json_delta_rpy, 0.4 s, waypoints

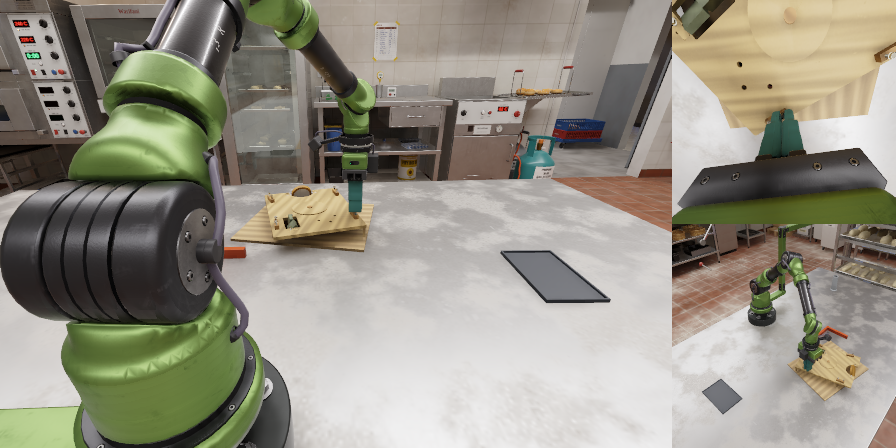R 465 -183 57, 0 0 -100, 99 -15 0, 5. Camera -174 -122 314, 90 -2 -43, -3 -100 -1

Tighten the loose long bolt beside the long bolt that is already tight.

{"arm": {"position": {"x": -0.5, "y": -0.7, "z": 0.0}, "rotation": {"roll": 0.1, "pitch": 0.0, "yaw": -2.6}, "grip": 0.19}}
